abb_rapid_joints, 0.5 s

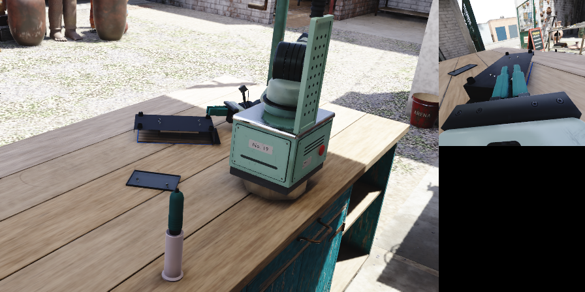R joints 73 90 28 83 44 79 24, 403 -208 843, 50 86 8, 86 -50 1, 10. Camera -594 1245 1478, 50 -77 -40, -82 -57 8
MoveAbsJ [72.5,90.2,28.0,83.0,44.3,78.9,23.8], vmax, fine, tool0;
g_MoveTo 10.2;

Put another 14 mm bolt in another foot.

MoveAbsJ [72.8,89.0,28.2,84.3,44.6,78.6,23.9], vmax, fine, tool0;
